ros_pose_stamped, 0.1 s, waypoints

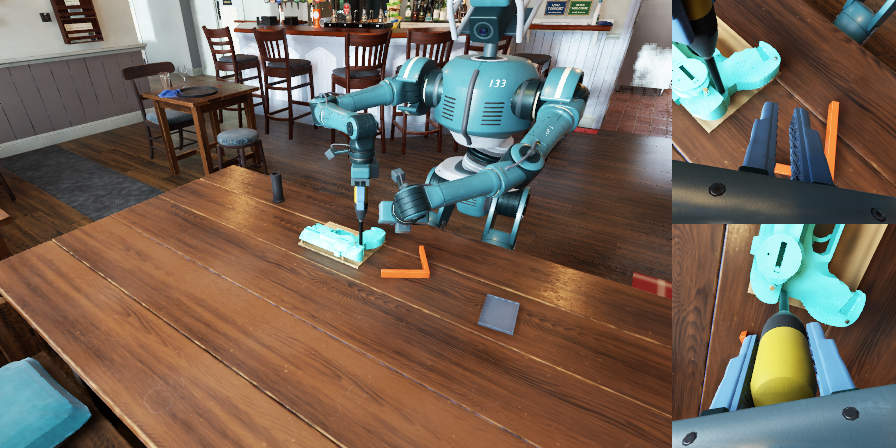R 474 -150 947, 0 0 -100, -86 -50 0, 37. L 488 -30 933, -61 -47 -64, -57 82 -5, 12. Base. Camera 1279 373 1443, -69 -52 -51, -59 80 -3
right_pose: {position: {x: 0.4743, y: -0.1497, z: 0.9467}, orientation: {x: 0.867, y: -0.499, z: 0.001, w: 0.000}}
right_gripper: {position: 0.0369}
left_pose: {position: {x: 0.4875, y: -0.0302, z: 0.9327}, orientation: {x: 0.260, y: -0.867, z: 0.150, w: 0.397}}
left_gripper: {position: 0.0117}
base: {forward: 0.0000, left: 0.0000, turn_left: 0.000}

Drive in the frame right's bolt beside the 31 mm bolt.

right_pose: {position: {x: 0.4740, y: -0.1487, z: 0.9400}, orientation: {x: 0.866, y: -0.501, z: -0.004, w: -0.004}}
right_gripper: {position: 0.0000}
left_pose: {position: {x: 0.4881, y: -0.0303, z: 0.9322}, orientation: {x: 0.256, y: -0.868, z: 0.152, w: 0.397}}
base: {forward: 0.0000, left: 0.0004, turn_left: 0.000}
